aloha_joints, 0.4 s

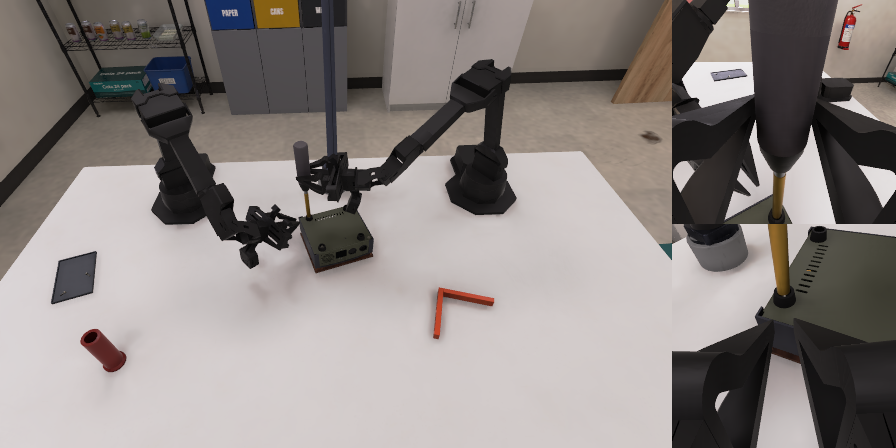R joints 36 21 109 63 75 52, 260 -107 89, -58 64 -50, 74 67 -1, 14. L joints 59 17 103 111 47 55, 226 -74 224, -21 -97 -12, -98 21 0, 35. Camera 974 6 810, -70 0 -71, 2 100 -2
[1.030, 0.293, 1.800, 1.937, 0.812, 0.952, 0.52, 0.632, 0.374, 1.900, 1.094, 1.312, 0.911, 0.21]

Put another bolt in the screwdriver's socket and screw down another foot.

[1.029, 0.293, 1.801, 1.937, 0.814, 0.952, 0.37, 0.632, 0.373, 1.900, 1.094, 1.312, 0.911, 0.21]
